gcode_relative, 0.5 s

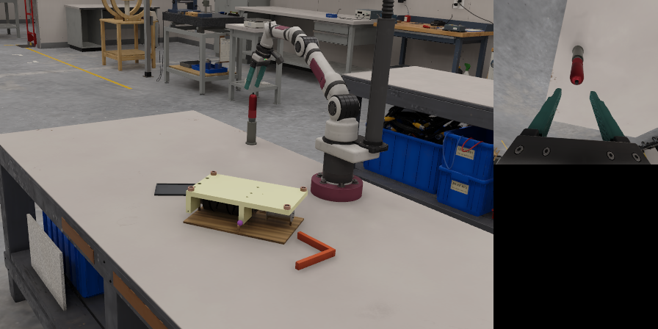R -82 -607 247, 9 -33 -94, 97 26 0, 56. Camera 1306 1280 699, -56 -77 -32, -81 58 4

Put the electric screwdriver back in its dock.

M2
